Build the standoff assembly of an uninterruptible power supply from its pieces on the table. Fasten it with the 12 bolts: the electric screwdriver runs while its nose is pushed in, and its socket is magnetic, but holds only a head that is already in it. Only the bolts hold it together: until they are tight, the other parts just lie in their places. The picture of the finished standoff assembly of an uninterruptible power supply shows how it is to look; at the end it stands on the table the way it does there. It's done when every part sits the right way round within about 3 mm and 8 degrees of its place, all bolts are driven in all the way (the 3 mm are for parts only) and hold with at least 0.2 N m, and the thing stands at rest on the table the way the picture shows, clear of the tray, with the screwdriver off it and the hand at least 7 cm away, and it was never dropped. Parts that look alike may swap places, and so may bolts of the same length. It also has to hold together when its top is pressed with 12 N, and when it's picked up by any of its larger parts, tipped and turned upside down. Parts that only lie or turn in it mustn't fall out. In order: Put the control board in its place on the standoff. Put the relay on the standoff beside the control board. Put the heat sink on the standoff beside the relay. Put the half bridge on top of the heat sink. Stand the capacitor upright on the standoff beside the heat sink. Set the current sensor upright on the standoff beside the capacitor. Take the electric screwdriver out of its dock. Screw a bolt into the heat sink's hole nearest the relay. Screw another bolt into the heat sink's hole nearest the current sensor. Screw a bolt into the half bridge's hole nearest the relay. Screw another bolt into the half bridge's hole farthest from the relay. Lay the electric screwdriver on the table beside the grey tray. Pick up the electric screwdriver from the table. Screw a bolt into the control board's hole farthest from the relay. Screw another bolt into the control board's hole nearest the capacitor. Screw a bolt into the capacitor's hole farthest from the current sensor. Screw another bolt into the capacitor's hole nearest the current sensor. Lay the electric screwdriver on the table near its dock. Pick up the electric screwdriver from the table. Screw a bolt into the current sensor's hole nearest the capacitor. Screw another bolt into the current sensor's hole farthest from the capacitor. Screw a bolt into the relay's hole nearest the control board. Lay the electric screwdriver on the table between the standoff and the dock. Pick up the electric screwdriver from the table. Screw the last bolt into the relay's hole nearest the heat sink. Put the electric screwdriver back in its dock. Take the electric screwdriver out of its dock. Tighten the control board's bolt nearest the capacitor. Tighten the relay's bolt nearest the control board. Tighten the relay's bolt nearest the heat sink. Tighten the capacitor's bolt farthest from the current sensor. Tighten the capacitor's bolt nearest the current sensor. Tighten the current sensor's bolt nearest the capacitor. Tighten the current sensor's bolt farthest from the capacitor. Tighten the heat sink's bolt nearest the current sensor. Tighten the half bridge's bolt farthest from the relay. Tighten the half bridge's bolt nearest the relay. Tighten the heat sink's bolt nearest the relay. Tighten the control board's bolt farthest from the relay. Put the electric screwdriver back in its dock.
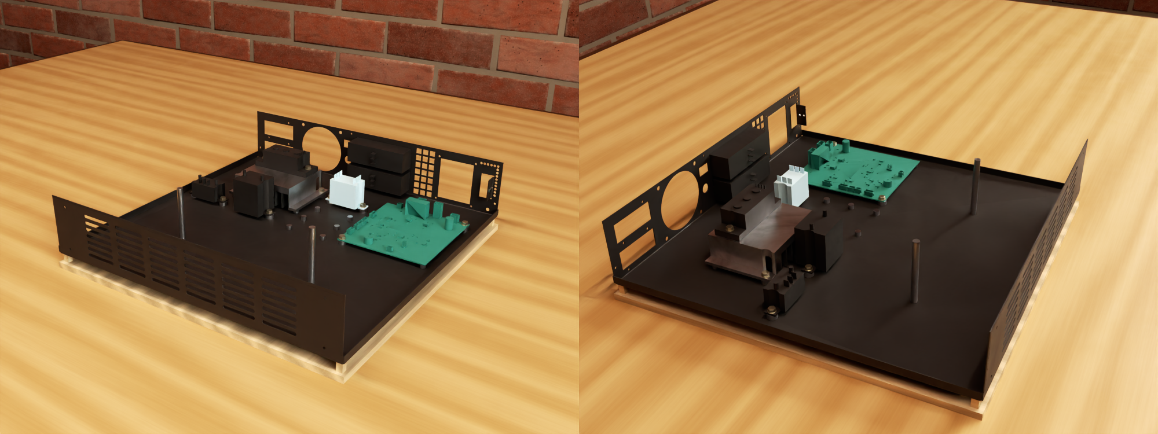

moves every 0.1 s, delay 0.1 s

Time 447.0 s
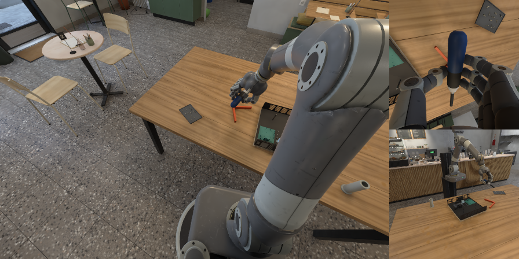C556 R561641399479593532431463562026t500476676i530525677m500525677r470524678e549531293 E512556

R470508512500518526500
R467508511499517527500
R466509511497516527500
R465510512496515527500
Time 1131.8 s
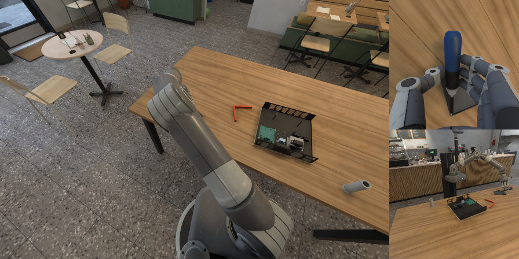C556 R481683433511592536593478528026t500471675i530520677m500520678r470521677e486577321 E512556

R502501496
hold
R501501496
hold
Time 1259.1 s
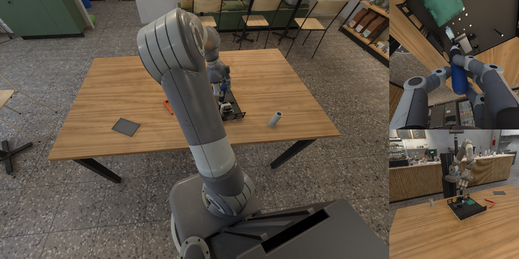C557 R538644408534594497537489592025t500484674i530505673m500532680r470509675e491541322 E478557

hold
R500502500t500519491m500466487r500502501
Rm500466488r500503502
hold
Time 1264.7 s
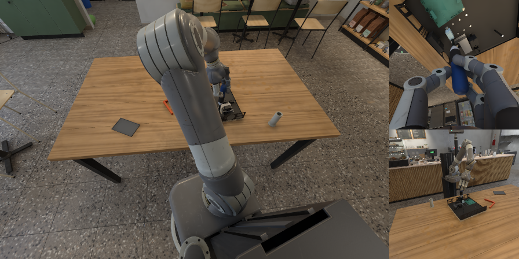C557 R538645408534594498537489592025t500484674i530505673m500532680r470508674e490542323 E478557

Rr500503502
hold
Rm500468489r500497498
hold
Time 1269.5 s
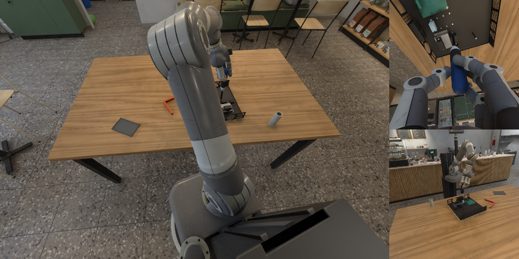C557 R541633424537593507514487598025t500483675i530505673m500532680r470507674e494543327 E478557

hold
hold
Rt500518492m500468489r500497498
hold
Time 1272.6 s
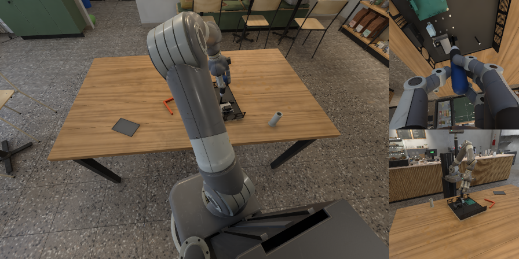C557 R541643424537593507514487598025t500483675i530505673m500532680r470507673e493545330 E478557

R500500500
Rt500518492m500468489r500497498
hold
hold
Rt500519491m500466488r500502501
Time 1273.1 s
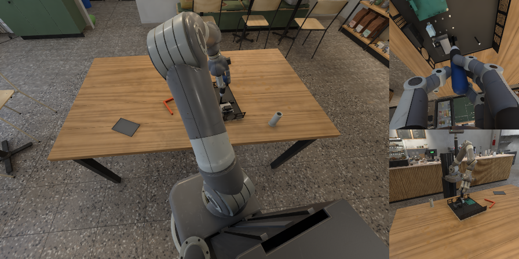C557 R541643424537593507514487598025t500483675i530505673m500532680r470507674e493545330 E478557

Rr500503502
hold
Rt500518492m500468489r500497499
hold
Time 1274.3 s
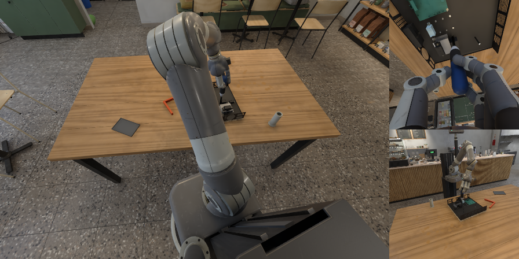C557 R541643424537593507514487598025t500483675i530505673m500532680r470507674e493545330 E478557

Rt500519491m500466488r500502501
Rr500503501
R500500501
Rt500518492m500468489r500498499
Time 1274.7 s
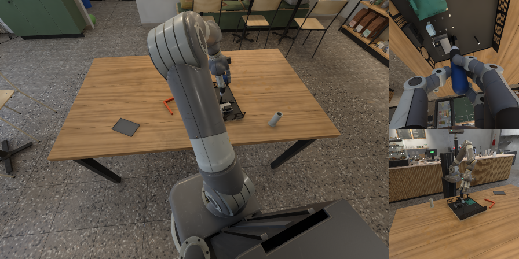C557 R542643424536593507514487598025t500484675i530505673m500532680r470508675e493545330 E478557

R500501500
hold
hold
Rt500519491m500466487r500502501
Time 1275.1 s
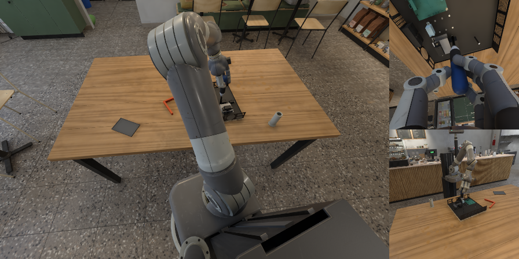C557 R542643424536593507514487598025t500483675i530505673m500532680r470507674e493545330 E478557

Rr500503501
hold
Rt500518492m500468489r500498499
hold
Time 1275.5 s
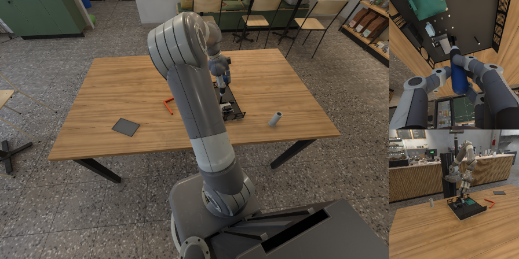C557 R542643424536593507514487598025t500484675i530505673m500532680r470509675e493545330 E478557

hold
hold
Rt500519491m500466487r500502501
hold
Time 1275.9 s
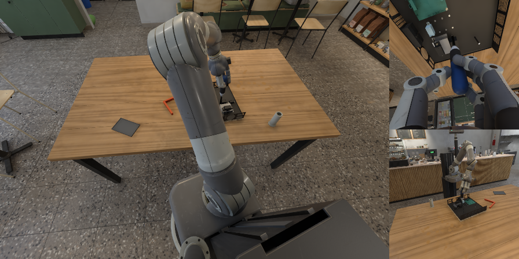C557 R542643424536593507514487598025t500483675i530505673m500532680r470507674e493545330 E478557

Rm500466488
Rt500518492m500468489r500498499
hold
hold
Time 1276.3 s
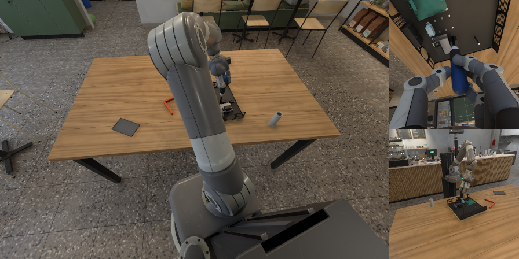C557 R542643424536593507514487598025t500484675i530505673m500532680r470509675e493545330 E478557

Rt500519491m500466488r500502501
R500500500
hold
R500501500t500518492m500468489r500497498
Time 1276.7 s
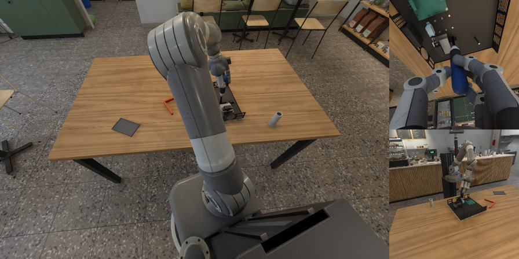C557 R542644424536593507514487598025t500484675i530505673m500532680r470508675e493545330 E478557

R500502500
hold
R500503499t500519492m500466488r500502502
Rt500519491r500503502
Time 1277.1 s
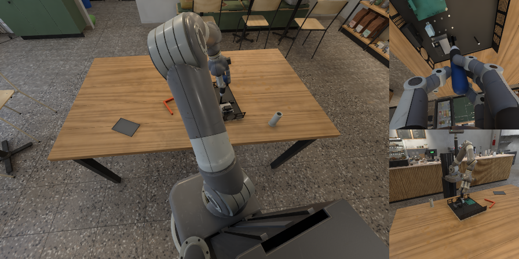C557 R542644424537593507514487598025t500484675i530505673m500532680r470507674e493546331 E478557

R500503500
Rt500518492m500468489r500497498
R500503500
hold
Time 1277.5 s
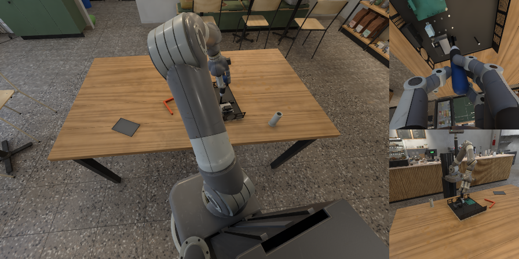C557 R542644425537593507514487598025t500484674i530505673m500532680r470508674e493546331 E478557

R500503500t500519492m500466488r500502502
Rr500503502
hold
R500502499t500518492m500468489r500497498
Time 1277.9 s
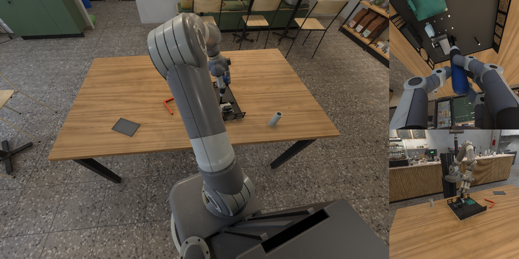C557 R542644425537593507514487598025t500484674i530505673m500532680r470508675e493546331 E478557

hold
hold
R500503500m500466487r500502501
Rm500466488r500503502
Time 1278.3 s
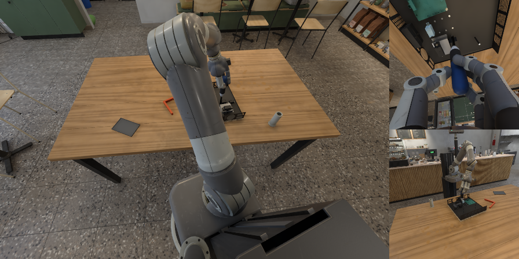C557 R542644424537593507514487598025t500484674i530505673m500532680r470507674e493546331 E478557

hold
Rm500468489r500498498
hold
Rr500497498
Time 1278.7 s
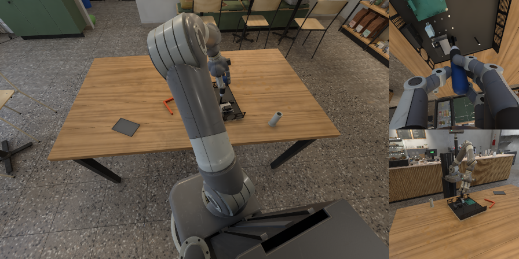C557 R542645424537593507514487598025t500484674i530505673m500532680r470508674e492546331 E478557

R500503500m500466488r500502502
Rr500503502
hold
R500503500m500468489r500497498
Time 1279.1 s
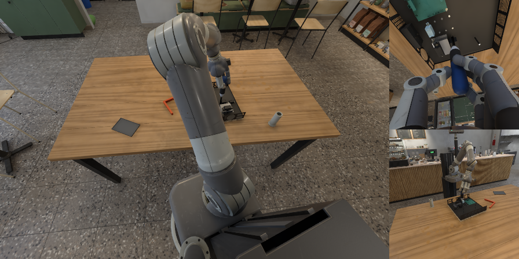C557 R542645424537593507514487598025t500484674i530505673m500532680r470509675e492546331 E478557

hold
hold
Rm500466488r500502502
Rr500503502
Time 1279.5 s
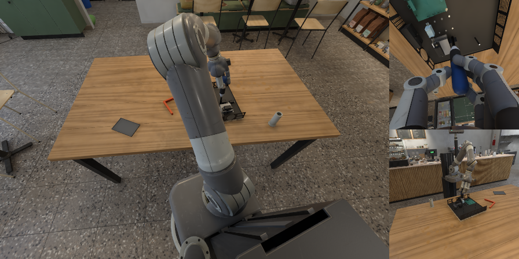C557 R542645424537593507514487598025t500484674i530505673m500532680r470507674e492546331 E478557

R500503500
Rm500468489r500497498
hold
hold
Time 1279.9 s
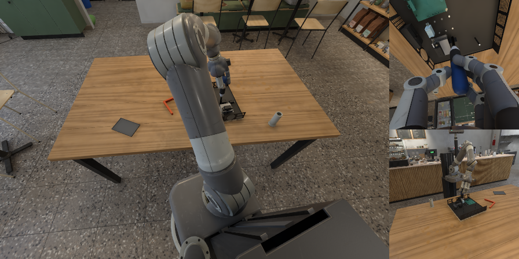C557 R542645424537593507514487598025t500484674i530505673m500532680r470509675e492546331 E478557

R501503500m500466488r500502502
Rr500503502
R500503500
Rm500468489r500497498
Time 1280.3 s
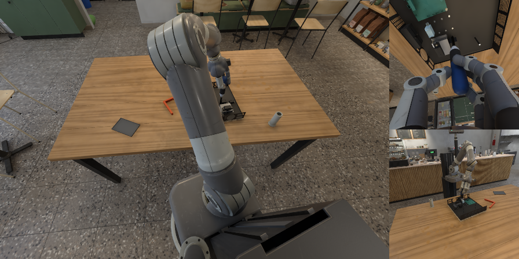C557 R542645424537593507514487598025t500484674i530505673m500532680r470508675e492546331 E478557

hold
R500503500
Rm500466487r500502501
Rm500466488r500503502
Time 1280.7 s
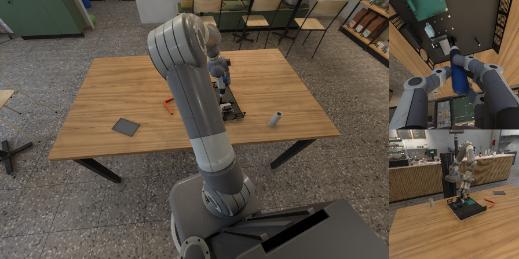C557 R542645425537593507514487598025t500484674i530505673m500532680r470507674e492546331 E478557

hold
Rm500468489r500498498
hold
Rr500497498
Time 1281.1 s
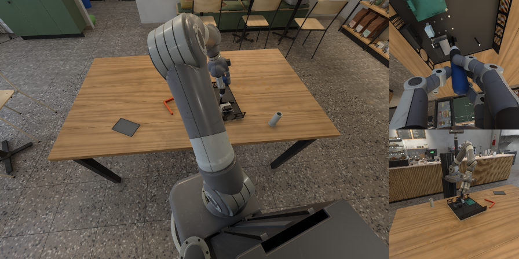C557 R542645425537593507514487598025t500484674i530505673m500532680r470509675e492546331 E478557

Rm500466488r500502502
Rr500503502
hold
Rm500468489r500497498
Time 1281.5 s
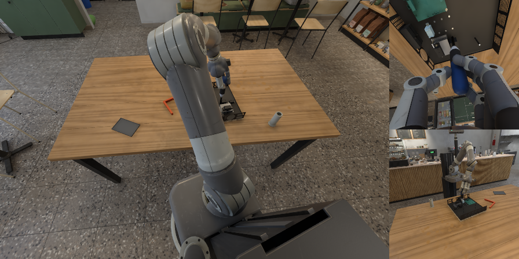C557 R542645425537593507514487598025t500484674i530505673m500532680r470508675e492546331 E478557

hold
hold
Rm500466488r500502502
Rr500503502
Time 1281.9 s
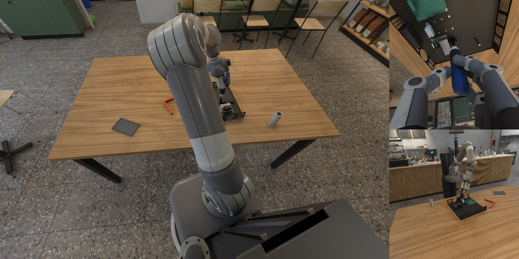C557 R542645425537593507514487598025t500484674i530505673m500532680r470508675e492546331 E478557

hold
Rm500468489r500497498
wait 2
Rm500466487r500502501
Rm500466488r500503502
hold
Rm500468489r500498498
hold
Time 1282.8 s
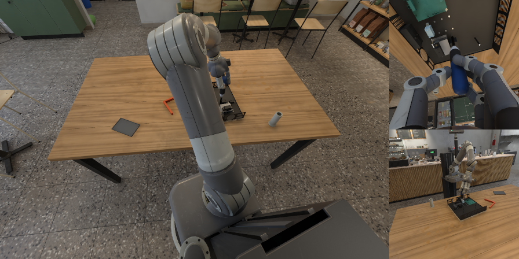C557 R542645425537593507514487598025t500484674i530505673m500532680r470509675e492546331 E478557

Rr500497498
Rm500466488r500502502
Rr500503502
hold
R500502499m500468489r500497498
R501500499
R501497500
R500492500m500466488r500502502e498500499
R499485500t500519491r500503502
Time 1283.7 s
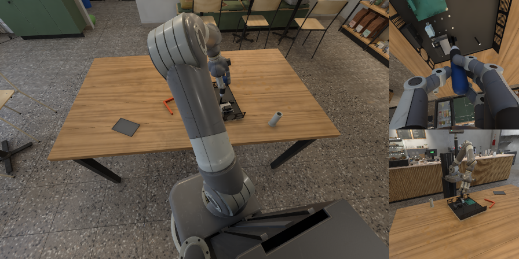C557 R542645424536593507514487598025t500484675i530505673m500532680r470507674e493546331 E478557

R498476500
R499472499t500518492m500468489r500497498
R500469500
R499466500
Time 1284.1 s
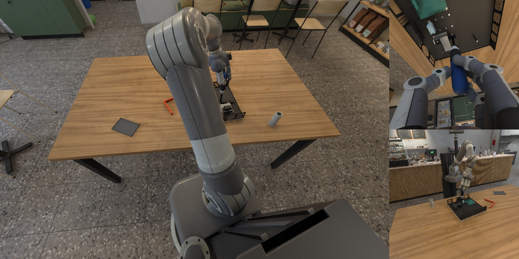C557 R541636424536593507514487598025t500484675i530505673m500532680r470509675e493544328 E478557

R500467500t500519491m500466487r500502501
R503470501r500503502
R509480502499502501500
R516493504499503502500t500518492m500468489r500498499
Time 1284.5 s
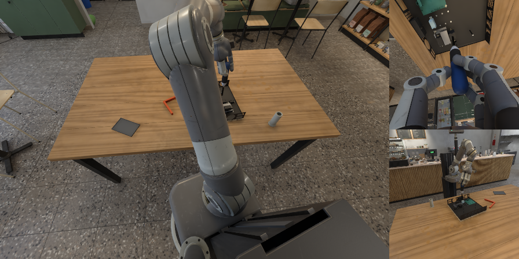C557 R542621424536593507514487598025t500484675i530505673m500532680r470509675e497541325 E478557

R522509506499503502500
R524520506500503502500
R521524505500502502500
R515522504500502501500t500519491m500466487r500502501
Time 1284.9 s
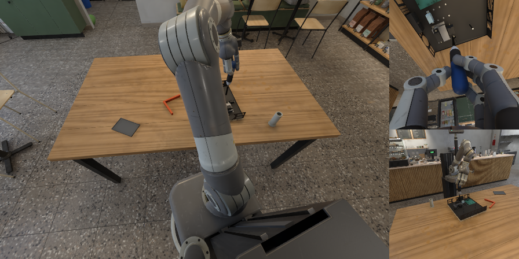C557 R551626427533594504519489597025t500483675i530505673m500532680r470507674e500544332 E478557

R509516502
R503509501t500518492m500468489r500499499
R500503499501500501500
hold
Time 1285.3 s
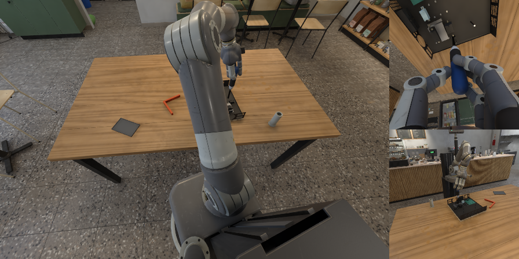C557 R555633427533594503521490597025t500484675i530505673m500532680r470508674e500546335 E478557

R500499500t500519492m500466488r500502502
Rt500519491
hold
Rt500518492m500468489r500497498
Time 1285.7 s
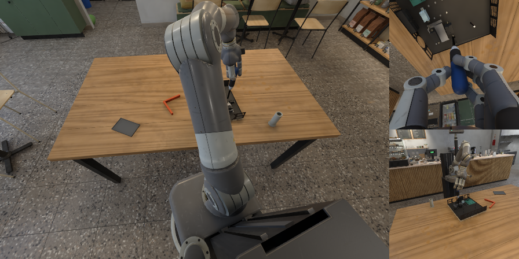C557 R555633428532595504521489597025t500483675i530505673m500532680r470509675e501546334 E478557

hold
hold
Rt500519491m500466488r500502501
Rr500503502
hold
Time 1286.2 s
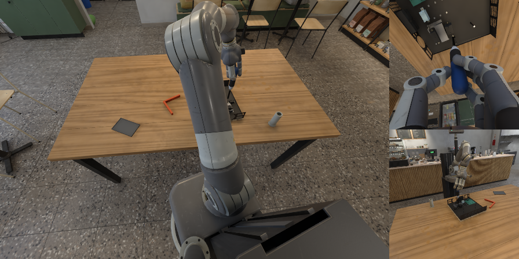C557 R555633428532595504521489597025t500483675i530505673m500532680r470508675e500545334 E478557

Rt500518492m500468489r500498499
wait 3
Rt500519491m500466488r500502501
hold
hold
Rt500518492m500468489r500498499
hold
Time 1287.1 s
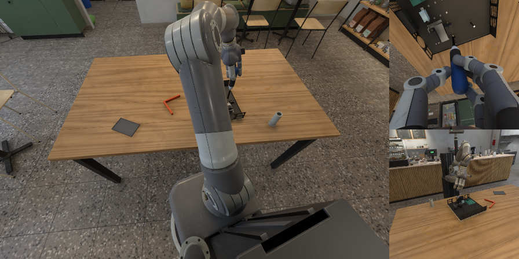C557 R555633428532595504521489597025t500483675i530505673m500532680r470508674e500545334 E478557

R500501499
R500504498
R500509498t500519491m500466488r500502501
R500514498
R500515499
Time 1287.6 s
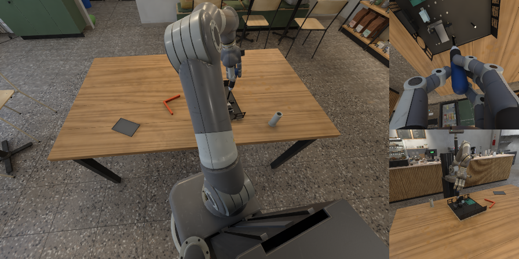C557 R555635427532595504521489597025t500483675i530505673m500532680r470507674e500546335 E478557

R499513499t500518492m500468489r500498499
R497509499
R496506499
R497504500
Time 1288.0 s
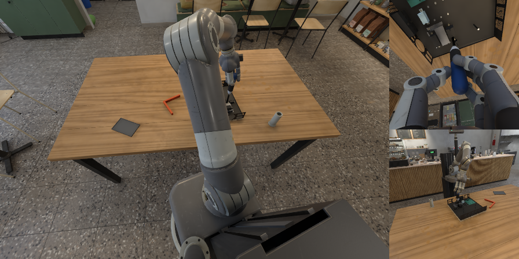C557 R554642427532595504521489597025t500483675i530505673m500532680r470507674e499547336 E478557

R498503499t500519491m500466488r500502501
R499502499
hold
R500500500t500518492m500468489r500498499
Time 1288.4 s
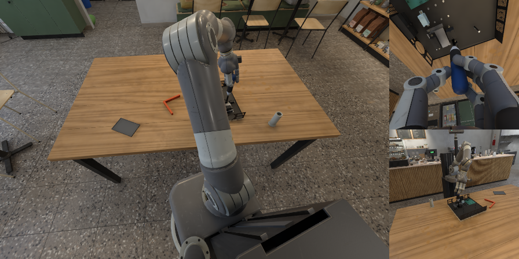C557 R553643427532595504521489597025t500483675i530505673m500532680r470508674e499547336 E478557

hold
hold
hold
Rt500519491m500466487r500502501
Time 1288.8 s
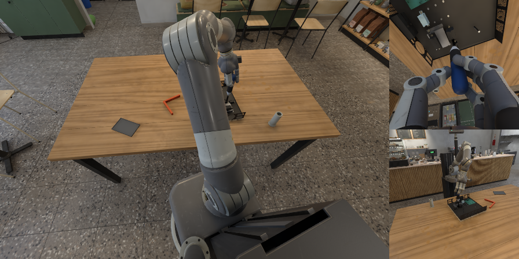C557 R553643427532595504521489597025t500483675i530505673m500532680r470507674e499547336 E478557

hold
Rr500503501
Rt500518492m500468489r500498499
hold
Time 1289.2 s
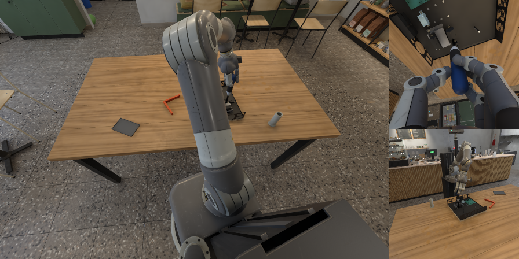C557 R553643427532595504521489597025t500484675i530505673m500532680r470509675e499547336 E478557

hold
hold
Rt500519491m500466487r500502501
hold
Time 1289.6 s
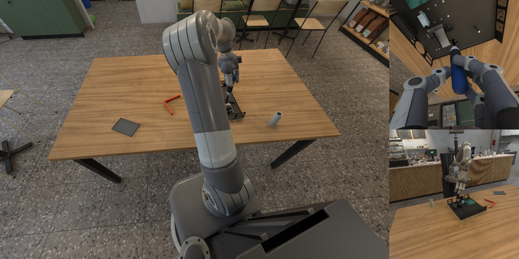C557 R553643427532595504521489597025t500484675i530505673m500532680r470507674e499547336 E478557

hold
Rt500518492m500468489r500498499
R499499500
R499497501
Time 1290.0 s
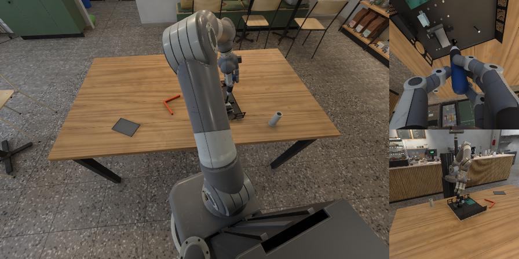C557 R553643427532595504521489597025t500483675i530505673m500532680r470507674e499547336 E478557

R499496501
Rt500519491m500466487r500502501
R500499500
R500500500r500503501
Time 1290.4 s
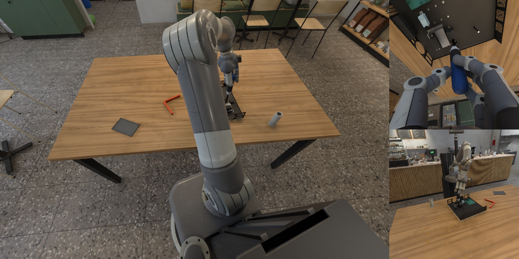C557 R553643427532595504521489597025t500483675i530505673m500532680r470507674e499547336 E478557

R500501500t500518492m500468489r500498499
R500501499
hold
R500500500t500519491m500466488r500502501
